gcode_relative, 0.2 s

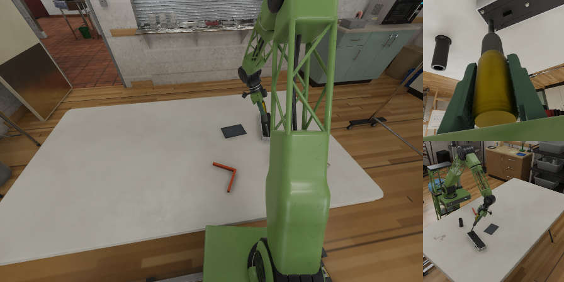R 755 -78 182, -25 -46 -85, 93 -34 -9, 34. Base. Head 2 48. Camera 19 197 747, 67 2 -74, 3 -100 0

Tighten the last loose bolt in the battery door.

G91 G1 X-0.4 Y-0.3 Z-0.2 A0.0 B0.0 C0.0 S0.0
